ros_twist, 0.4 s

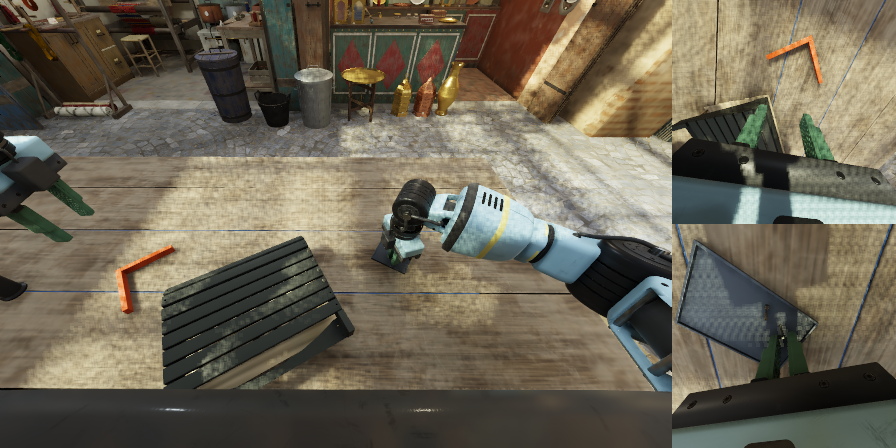R 512 -154 18, 0 0 -100, -96 -28 0, 11. L 434 437 256, 0 0 -100, 100 6 0, 46. Base. Head 0 50. Camera 194 0 537, 64 0 -77, 0 -100 0

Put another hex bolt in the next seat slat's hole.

right_twist: {linear: {x: 0.000, y: 0.000, z: -0.006}, angular: {x: 0.00, y: 0.00, z: 0.00}}
right_gripper: {position: 0.011}
left_twist: {linear: {x: 0.000, y: 0.000, z: 0.000}, angular: {x: 0.00, y: 0.00, z: 0.00}}
left_gripper: {position: 0.046}
cmd_vel: {linear: {x: 0.000, y: 0.000}, angular: {z: 0.000}}
head: {pan: 0.00, tilt: 0.00}
